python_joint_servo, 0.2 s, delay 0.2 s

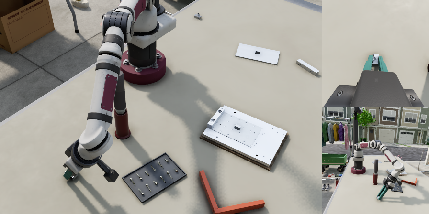R joints 59 72 51 -54 88 103, 164 -477 19, -50 -4 -87, -7 100 0, 17. Camera 716 -785 821, -45 57 -69, 77 63 1
arm.servo_j([1.023, 1.254, 0.885, -0.936, 1.534, 1.796])
arm.gripper.move(0.017)

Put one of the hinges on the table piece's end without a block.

arm.servo_j([1.093, 0.993, 1.225, -0.711, 1.291, 1.836])
arm.gripper.move(0.000)
